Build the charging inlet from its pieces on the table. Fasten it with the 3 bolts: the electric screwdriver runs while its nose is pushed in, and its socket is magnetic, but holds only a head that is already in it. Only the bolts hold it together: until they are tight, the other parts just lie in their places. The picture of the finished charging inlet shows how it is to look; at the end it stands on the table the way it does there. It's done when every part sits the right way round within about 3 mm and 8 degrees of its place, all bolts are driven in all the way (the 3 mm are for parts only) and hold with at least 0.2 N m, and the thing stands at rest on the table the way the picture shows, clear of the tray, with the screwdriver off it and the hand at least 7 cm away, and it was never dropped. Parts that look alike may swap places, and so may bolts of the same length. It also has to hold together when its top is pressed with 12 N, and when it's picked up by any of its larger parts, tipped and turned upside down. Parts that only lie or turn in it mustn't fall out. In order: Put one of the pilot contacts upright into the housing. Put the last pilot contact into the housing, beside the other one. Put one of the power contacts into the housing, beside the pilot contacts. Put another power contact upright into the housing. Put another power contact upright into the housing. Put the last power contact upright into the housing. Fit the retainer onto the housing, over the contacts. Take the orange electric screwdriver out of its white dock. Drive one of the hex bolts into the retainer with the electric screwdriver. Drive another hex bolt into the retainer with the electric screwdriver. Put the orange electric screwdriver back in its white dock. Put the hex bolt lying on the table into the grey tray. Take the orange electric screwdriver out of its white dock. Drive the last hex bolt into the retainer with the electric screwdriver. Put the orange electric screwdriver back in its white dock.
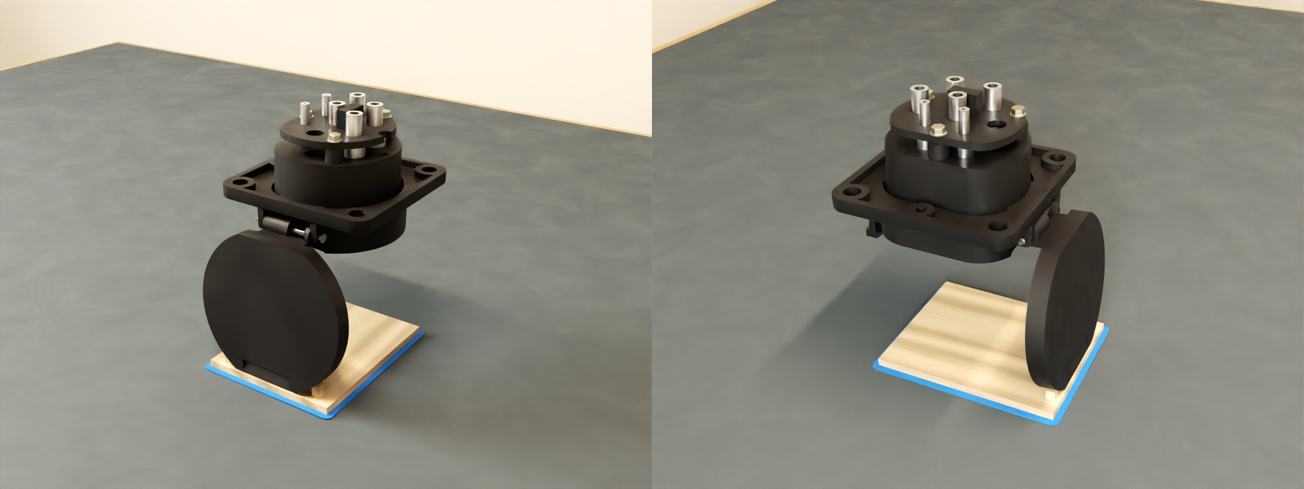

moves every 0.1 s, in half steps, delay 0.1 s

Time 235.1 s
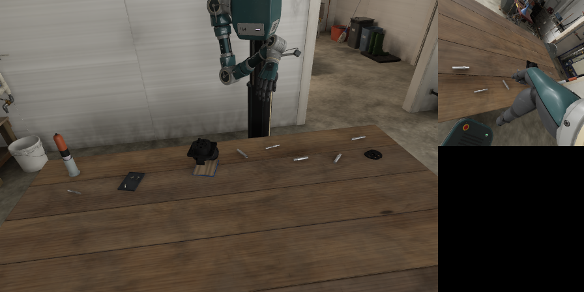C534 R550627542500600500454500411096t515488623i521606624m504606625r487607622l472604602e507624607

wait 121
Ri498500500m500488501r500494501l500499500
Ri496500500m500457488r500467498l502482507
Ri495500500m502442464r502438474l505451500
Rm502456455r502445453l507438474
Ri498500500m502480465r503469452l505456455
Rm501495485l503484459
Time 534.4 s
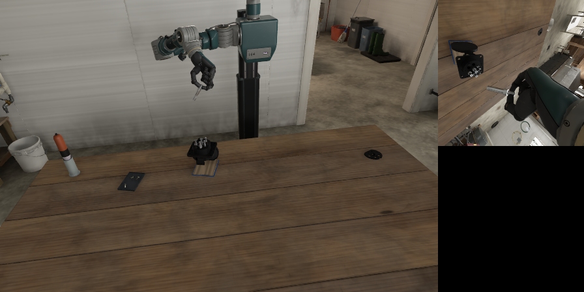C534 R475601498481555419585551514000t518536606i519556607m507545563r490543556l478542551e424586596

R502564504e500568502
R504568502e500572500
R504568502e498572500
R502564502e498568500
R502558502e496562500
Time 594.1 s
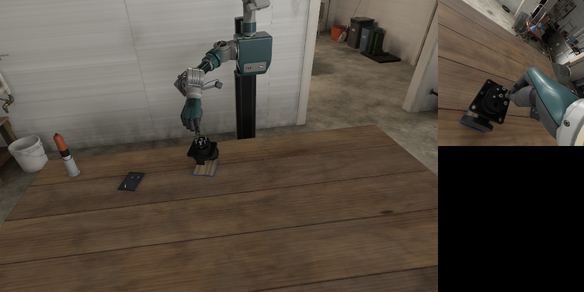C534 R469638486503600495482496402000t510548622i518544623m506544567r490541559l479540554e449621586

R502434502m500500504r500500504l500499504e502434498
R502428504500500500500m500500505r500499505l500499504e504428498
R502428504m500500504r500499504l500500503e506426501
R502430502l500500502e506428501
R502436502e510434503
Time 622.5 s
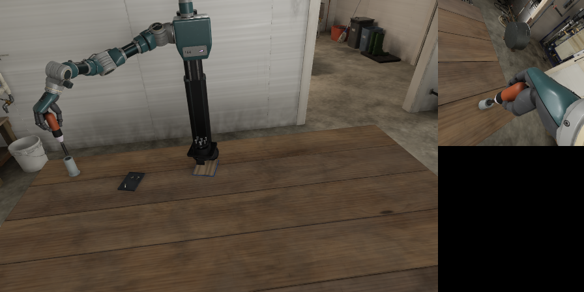C534 R322623492500600500434500425026t516524624i523566625m507565625r490543556l478542551e348593593

R551458513502524500500
R559474516500530500500
R567488517500534500500
R568496519500534500500
R569496517502534498500
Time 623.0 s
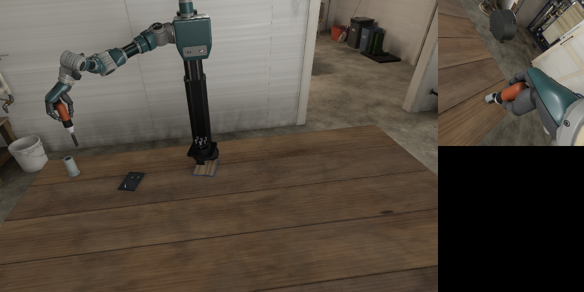C534 R337618496500600499416499445026t516524624i523566625m507565625r490543556l478542551e350595590

R568498519502536498500
R569496517500536500500t501532489e529506471
R569498517500536500500
R569498515502534500500
R569498515502532500500e535498467
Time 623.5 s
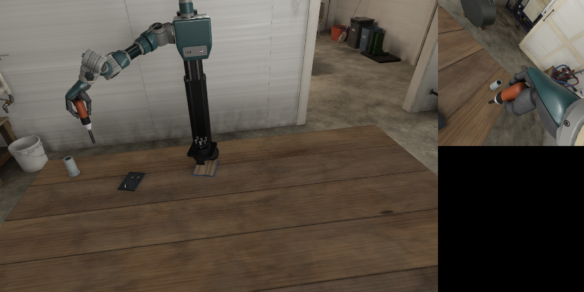C534 R354618500500600500403500475026t515524625i523566625m507565625r490543556l478542551e358597583

R561496512500528500500e510462477
R549496511500524500500e493432485
R541496514500522498500e493424485
R549496515500526498500e506420480
R559496516502532498500t503532489e519418474
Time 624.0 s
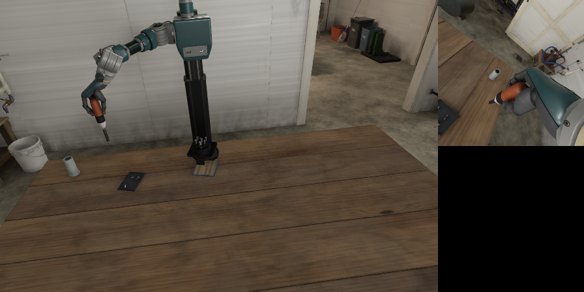C534 R368618503500600500400500499026t515524625i523566625m507565625r490543556l478542551e359582578

R567496515502534498500e533420469
R567496513500534500500e543432468
R563494512500532500500e545442472
R553498515500528500500e540458478
R539494512500522498500e532474485
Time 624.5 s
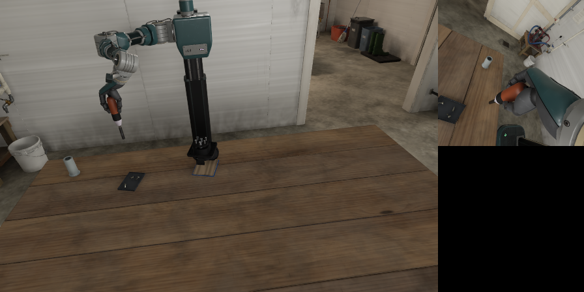C534 R384619506499600500404499528026t515524625i523566625m507565625r490543556l478542551e369566571

R527490509500514498500m499486494
R515494508500508500500e515490493
R508496505500502500500
hold
hold
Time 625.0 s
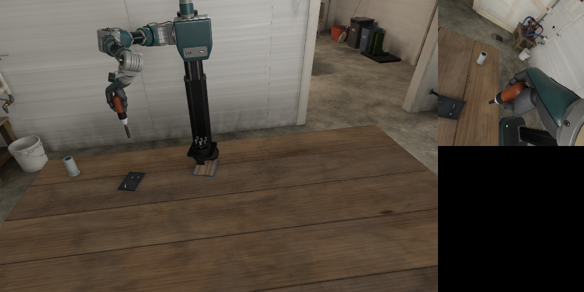C534 R388618507500600500406500534026t515524625i523566625m506565625r490543556l478542551e371563570

hold
B501500500
B506499500
B516497500
B527494500
B536492501
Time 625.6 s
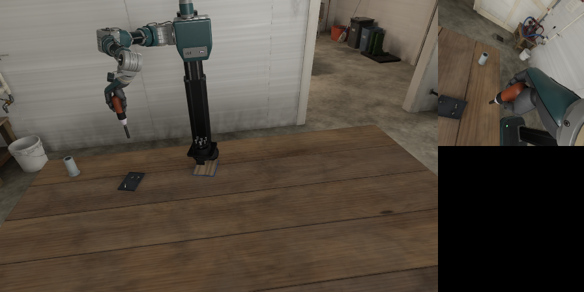C534 R387617501500600500406500534026t515524625i523566625m506565625r490543556l478542551e371563564

B542491501
B545491501
R503494506 B545491500
B542492500
B536493500
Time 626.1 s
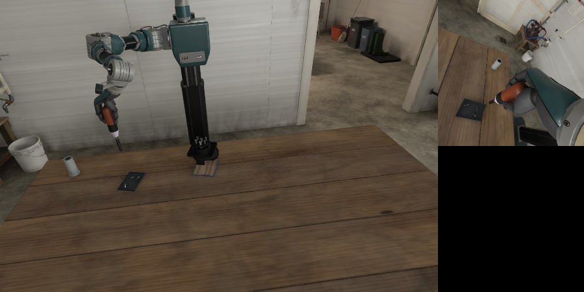C534 R385618477500600500406500534026t515524625i523566625m506565625r490543556l478542551e369563541

B528494501
B518496501
B508498500
hold
hold
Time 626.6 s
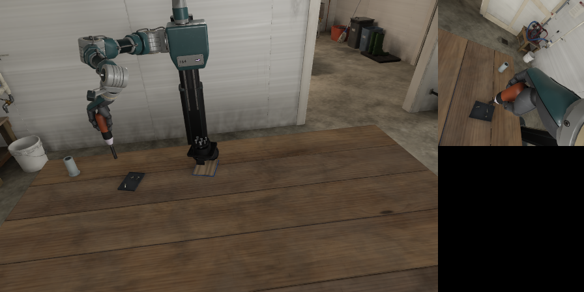C534 R385618468500600500406500534026t515524625i523566625m506565625r490543556l478542551e368563532

hold
hold
hold
hold
hold
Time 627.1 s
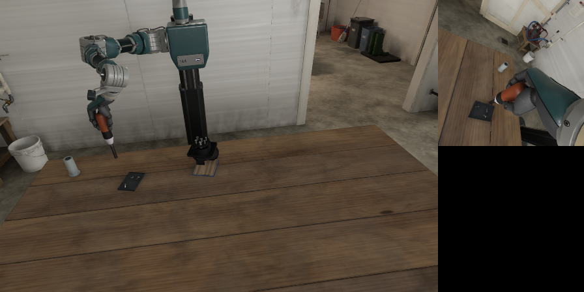C534 R385618468500600500406500534026t515524625i523566625m506565625r490543556l478542551e368563532

hold
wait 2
R502500502
R504508502
R506522505e506502497
R506544505e511498495
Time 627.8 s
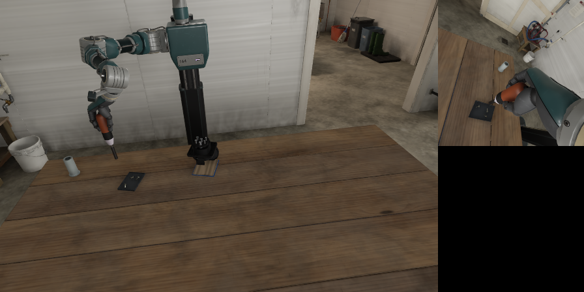C534 R385621468500600500406500534026t515524625i523566625m506565625r490543556l478542551e369563532

R504562502e513504491
R504576502
R504578502
R504570504e513534491
R504552504
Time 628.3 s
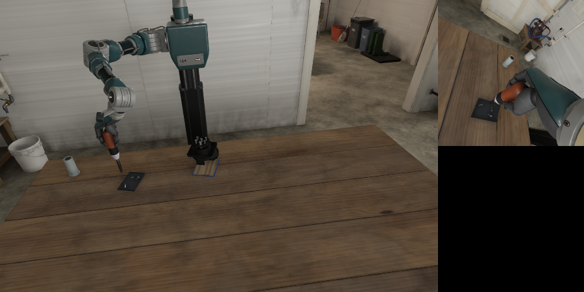C534 R385640468500600500406500534026t515524625i523566625m506565625r490543556l478542551e371569530

R504530504
R504512502
R502504502
hold
hold
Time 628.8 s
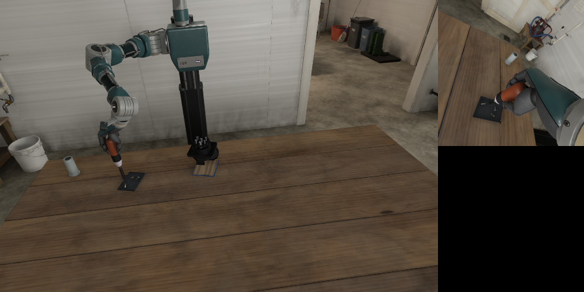C534 R386645468500600500406500534026t515524625i523566625m506565625r490543556l478542551e372571529

R502496504
hold
hold
hold
Ri498483494
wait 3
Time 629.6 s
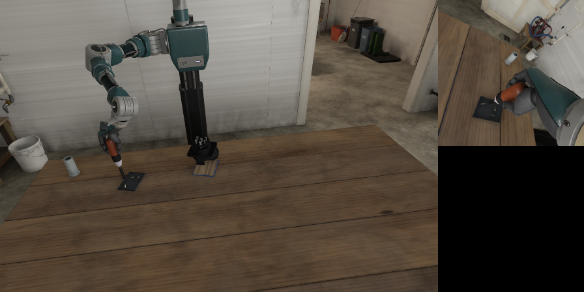C534 R386645469500600500406500534026t515524625i524566625m506565625r490543556l478542551e372571529

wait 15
R502500500
R504504498498500502500
R505510494496500502500
R505512492494500501500
R505512494
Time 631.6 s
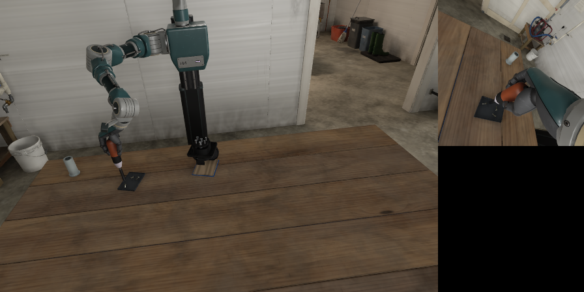C534 R386647467500600498406500534026t515524625i524566625m506565625r490543556l478542551e373573528

R504506498
R502500502498500500500
R502498502
hold
hold
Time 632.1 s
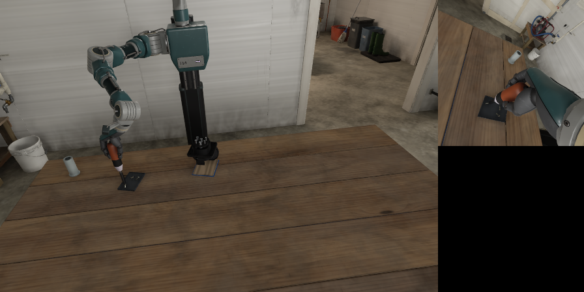C534 R386649466500600496406501534026t515524625i524566625m506565625r490543556l478542551e373574528

hold
hold
hold
Rt504532489
hold
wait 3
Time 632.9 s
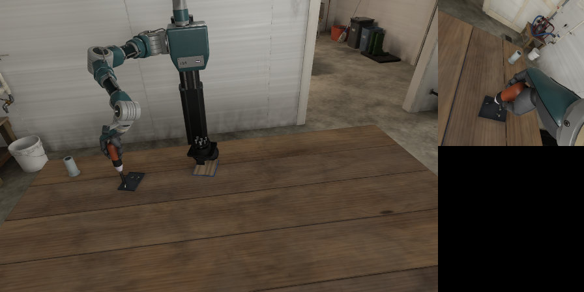C534 R386649466500600496406501534026t515524625i524566625m506565625r490543556l478542551e373574528

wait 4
R502498504
hold
R502500504
R502500504
R502502504
R502500502
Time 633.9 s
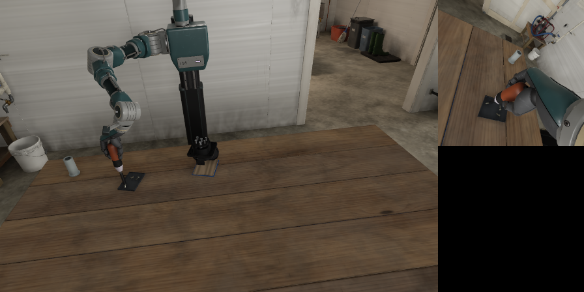C534 R386650467500600496406501534026t515524625i524566625m506565625r490543556l478542551e373574528

R502500502
R502500502
R502500502
R502500502
R504500504
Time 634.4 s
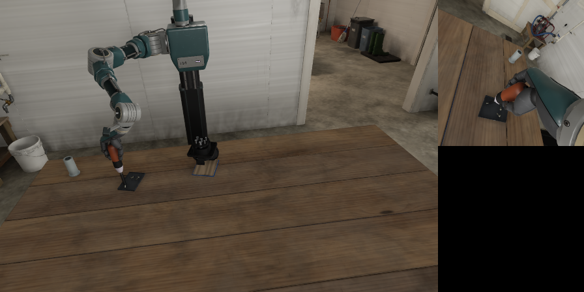C534 R386651466500600496406501534026t515524625i524566625m506565625r490543556l478542551e374575528

R502496502
R502496502
hold
R502496504
hold
hold
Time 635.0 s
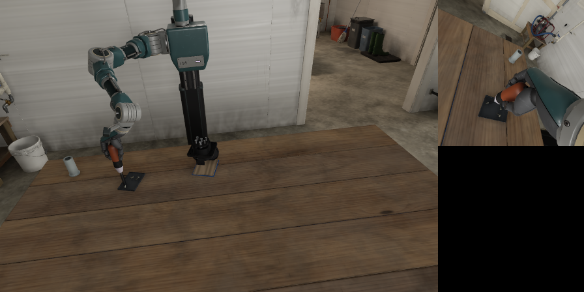C534 R386651467500600496406501534026t515524625i524566625m506565625r490543556l478542551e373575528

Ri497482494
R504496502500498500500
R504496502500492500500
R506498501500484500500m500487495
R508498499500474500500t503532489
R510500497500466500500
R510500497498462500500
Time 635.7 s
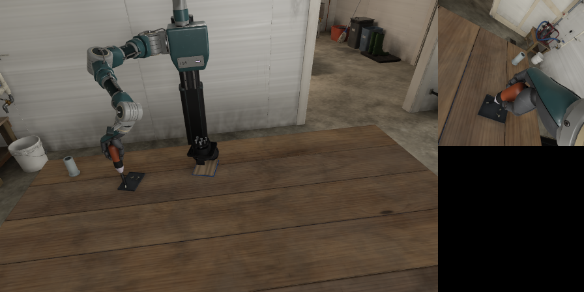C534 R387651466500600497402501520026t516524625i524566625m507565625r490543556l478542551e372574529

R508500497498460500500t502532489m499487495
R509500495500460500500
R511500495500460500500e487490507
R511500495500462500500
R511500495500462500500
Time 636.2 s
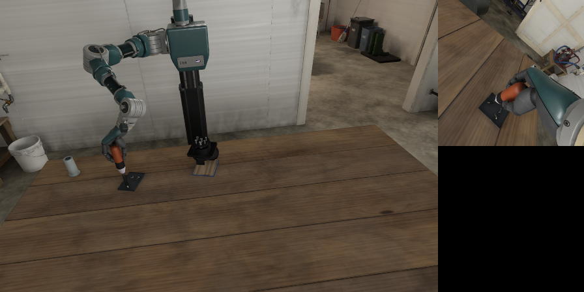C534 R389651464501600497401501484026t516524625i524566625m507565625r490543556l478542551e367571532

R511500495500460498500
R511500495498460498500
R509500495498462500500
R509498495500466500500e487494509
R509498491500474500500
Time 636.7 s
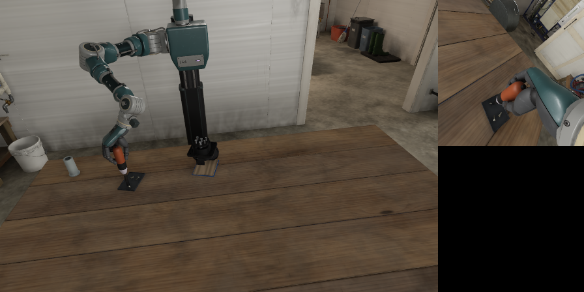C534 R392651462502600497413501450026t516524625i524566625m506564625r490543556l478542551e362570535

R507498489
R505498488498502498500
R503498490498516498500
R503498494498526500500
R502496498500532500500
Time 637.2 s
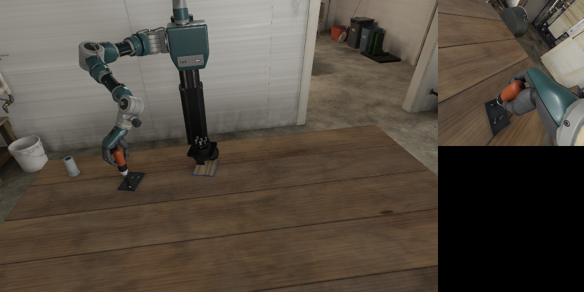C534 R393652459503600497414501449026t515524625i524566626m506565625r490543556l478542551e365571533

R502496502500534500500
R502494504498530500500
R502490504498520500500
R498482504500510500500e508492497
R493476507500504500500
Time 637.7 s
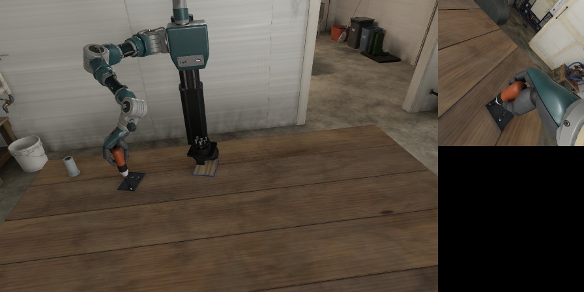C534 R393651459502600497404501471026t515524625i524566626m506565625r490543556l478542551e369571531

R491474509
R491478507
R495488506
hold
hold
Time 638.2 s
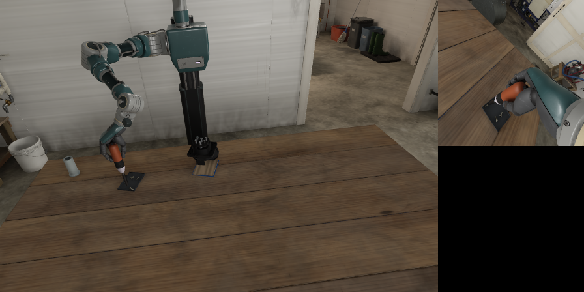C534 R390647460502600497404501472026t515524625i524566626m506565625r490543556l478542551e367569532

hold
hold
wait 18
Rt504531489
hold
hold
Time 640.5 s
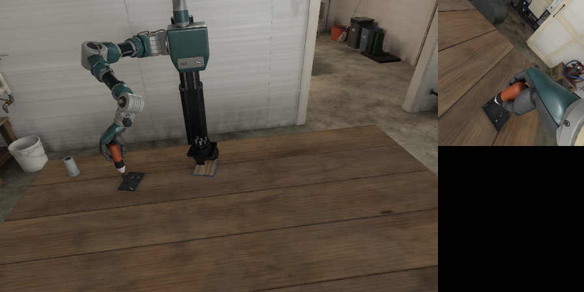C534 R391647460502600497404501472026t515524625i524566626m506565625r490543556l478542551e367569532

hold
R498496502500502498500
R492498499503504494500
R480500498503510486500
R468500497504514478500
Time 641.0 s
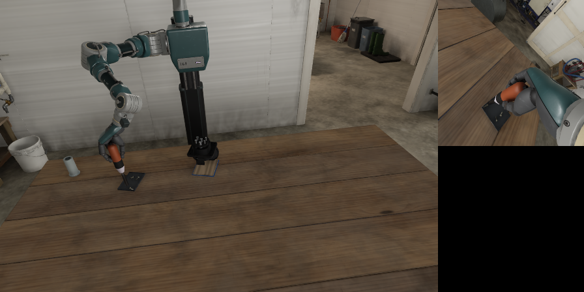C534 R389647460507600498403507476026t516524625i524566626m506565625r490543556l478542551e366570533

R458502498505518470500
R454504501507520469500
R453506505505520468500t502532489
R457510508503518468500
R457514510501520468500i498482493
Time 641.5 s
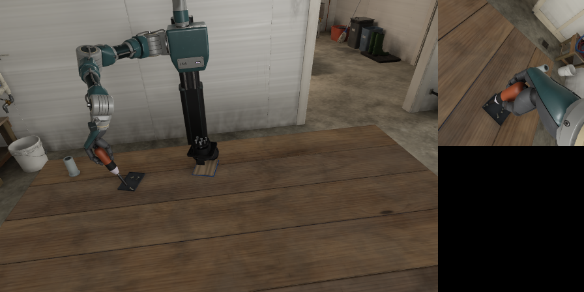C534 R378649459535594500406535493026t515524625i524566626m506565625r490543556l478542551e357574538

R456518514501520468500
R458518516499520468500t503531489
R462520520499520468500
R464524523497520466500t505531489e471520529
R463528525495518467500
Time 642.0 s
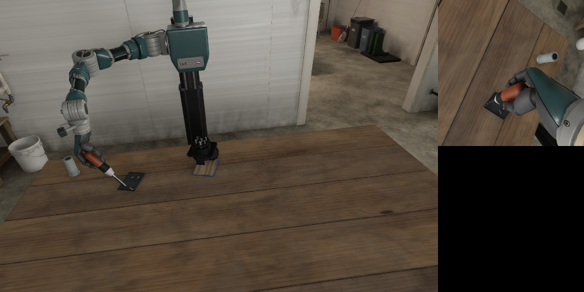C534 R368655463560579491421561510026t514525624i525565625m506565625r490543556l478542551e348580546

R467528527495518467500
R471530529493520467500
R475532530493520467500
R479534530491518469500
R483536532489518469500
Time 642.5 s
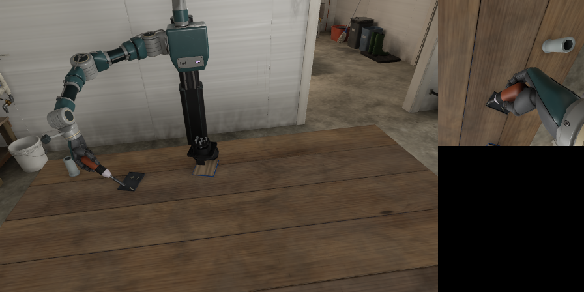C534 R361664469578557475445582517026t515525624i525565625m506565625r490543556l478542551e341587557

R486536537489520469500
R490536537489520471500
R493536533489518473500
R495534526490514479500
R500530516493508487500
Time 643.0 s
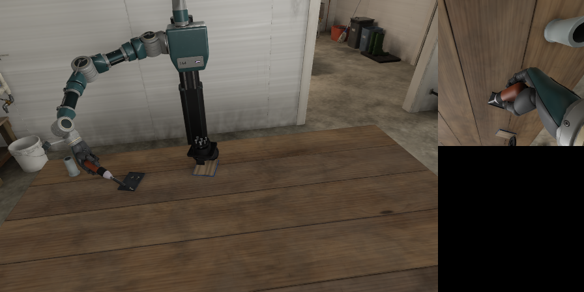C534 R358673476584533457471594516025t515525624i525566625m506565625r490543556l478542551e335593567

R505524507495504493500m499486494
R508516501t505531489
R508508497
R509502493i496481493
R509500495
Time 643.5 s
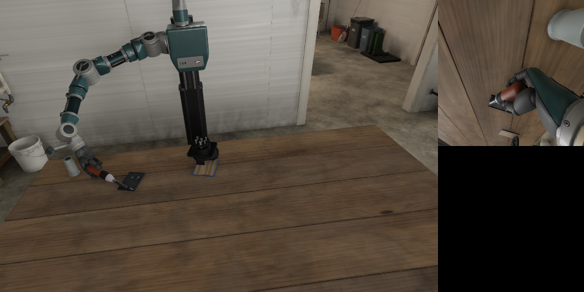C534 R359678476584530455474595514025t516525624i525566625m506564625r490543556l478542551e337596566

R508498497m500487495
Rt503531489
R502496500
hold
hold
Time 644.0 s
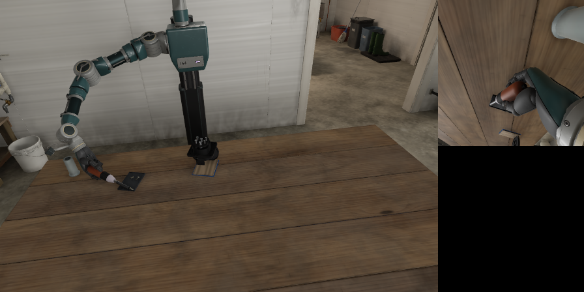C534 R360678475584530455474595514025t516525624i525566625m506564625r490543556l478542551e337596565

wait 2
R506498501
R510498501
R512496499
R510496501
R508496501
R508498501t503531489
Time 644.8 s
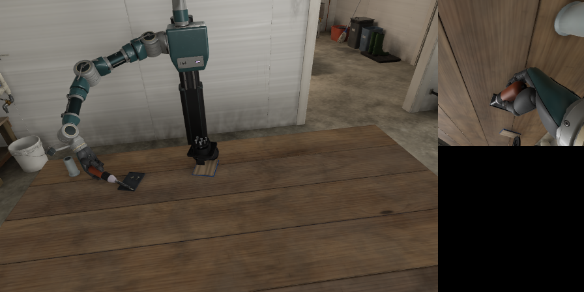C534 R362678474584530455474595514025t516525624i525566625m506564625r490543556l478542551e337596565

R508498501
R510498503
R502496502
hold
hold
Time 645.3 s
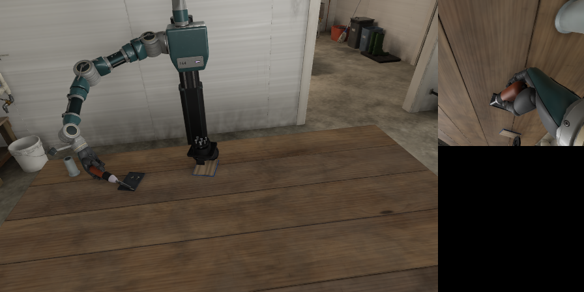C534 R362678474584530455474595514025t516525624i525566625m506565625r490543556l478542551e337596565

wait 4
R504498502
R506498501
R510498499t503530489
R514496497
R517496496
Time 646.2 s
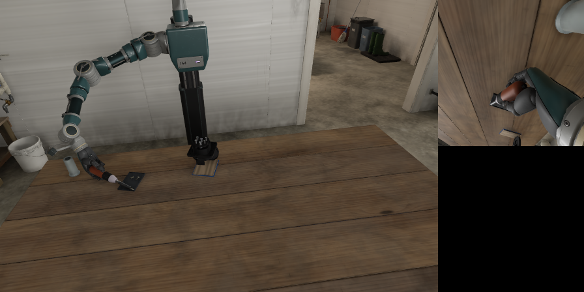C534 R362678474584530455474595514025t515525624i525566625m506565625r490543556l478542551e337597565

R514496497
R512498497
hold
R512498499
hold
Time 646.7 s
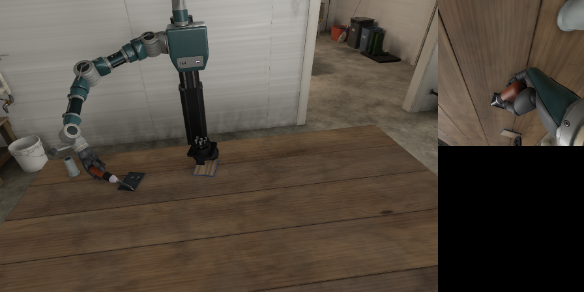C534 R363678473584530455473595514025t515525624i525566625m506565625r490543556l478542551e338597564

hold
R508496501
R502496502i496480493
R498494504
R493490507
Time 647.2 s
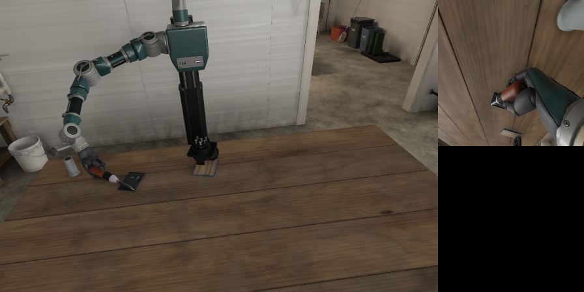C534 R363678474584530455473595514025t514525624i524566625m506565625r490543556l478542551e337596565

R491480509
R491468507502502504500
R499458506507502511500
R512450501512500521500
R522446496515500528500
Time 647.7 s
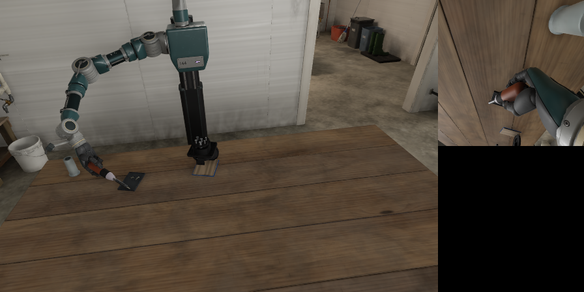C534 R361671475582536455468593518026t515525624i524566625m506565626r490543556l478542551e335590567

R525446494517502532500
R527448493517502534500
R533450491517500536500
R539452490517500536500m500486494
R541456488519502534500t503530490e534474445
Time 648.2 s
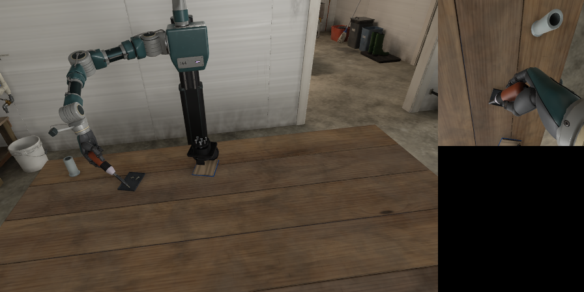C534 R367659473566565463442576531026t515525624i524566625m506565626r490543556l478542551e337583561

R542458486519502534500
R546462484517500534500
R548466485517500536500
R548466485519500536500
R550468485519502534500e573478429
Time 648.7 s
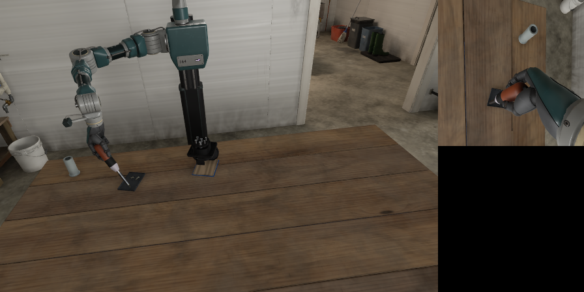C534 R377650469540588474423548542026t515525624i523566625m506565625r490543556l478542551e350577544

R554474483517502534500
R556478481517500536500
R554486481519500536500
R552486481517500534500i497481493
R542490486514500525500
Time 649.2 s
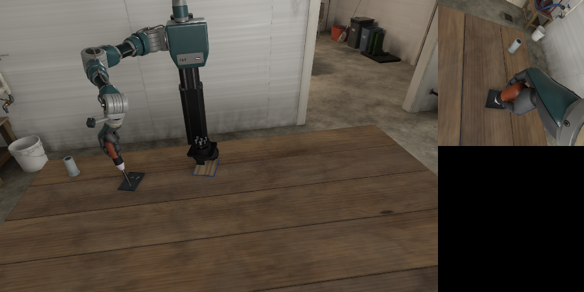C534 R390646464510599490413513548026t515524625i523566625m506564625r490543556l478542551e375575528

R529492493508500519500t502531489
R512494499503500510500m500487495
R504496502
hold
hold
